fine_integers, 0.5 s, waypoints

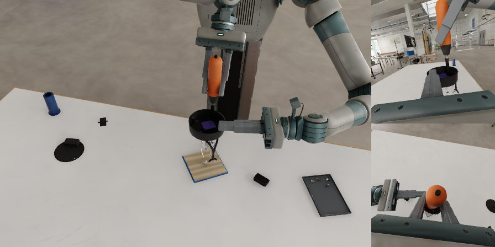R 555 12 1075, 57 0 -82, 0 -100 0, 36. L 587 51 978, 17 -98 -3, -98 -17 0, 0. Base. Camera 1274 125 1626, -71 -19 -68, -26 97 -1
55517,1159,107498,-29956,-8,-9324,3645,58711,5144,97762,13611,-11418,13217,0,0,0,0

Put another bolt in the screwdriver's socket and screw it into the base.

55547,1127,107199,-29980,-24,-9309,2647,58731,5158,97677,13626,-11445,13197,41,4,-3,0
